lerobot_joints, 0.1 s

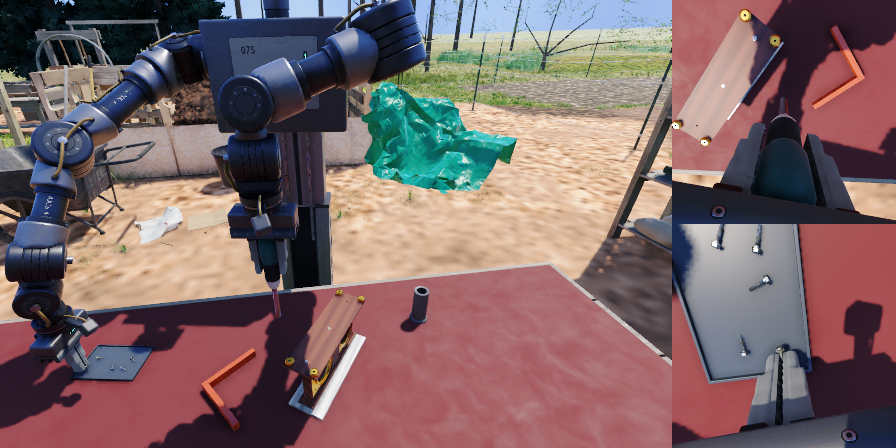R joints 66 27 -133 43 -35 19 -151, 554 -433 24, 0 0 -100, 100 9 0, 2. L joints 96 3 -112 82 -69 9 -9, 542 45 303, 0 0 -100, 2 -100 0, 34. Torso joints 909. Base. Camera 1036 199 665, -88 -5 -48, -5 100 -2
{"right_j1.pos": 66.5, "right_j2.pos": 27.0, "right_j3.pos": -133.3, "right_j4.pos": 42.8, "right_j5.pos": -34.8, "right_j6.pos": 18.6, "right_j7.pos": -151.2, "right_grip.pos": 2, "left_j1.pos": 96.1, "left_j2.pos": 2.6, "left_j3.pos": -111.9, "left_j4.pos": 81.9, "left_j5.pos": -69.4, "left_j6.pos": 9.3, "left_j7.pos": -9.2, "left_grip.pos": 31, "t1.pos": 909.3, "forward.pos": 0.0, "left.pos": 0.0, "turn_left.pos": 0.0}

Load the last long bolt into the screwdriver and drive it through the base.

{"right_j1.pos": 68.7, "right_j2.pos": 28.9, "right_j3.pos": -132.6, "right_j4.pos": 47.6, "right_j5.pos": -35.7, "right_j6.pos": 16.2, "right_j7.pos": -150.5, "right_grip.pos": 0, "left_j1.pos": 96.2, "left_j2.pos": 2.6, "left_j3.pos": -111.8, "left_j4.pos": 82.0, "left_j5.pos": -69.5, "left_j6.pos": 9.3, "left_j7.pos": -9.2, "left_grip.pos": 22, "t1.pos": 909.4, "forward.pos": 0.0, "left.pos": 0.0, "turn_left.pos": 0.0}
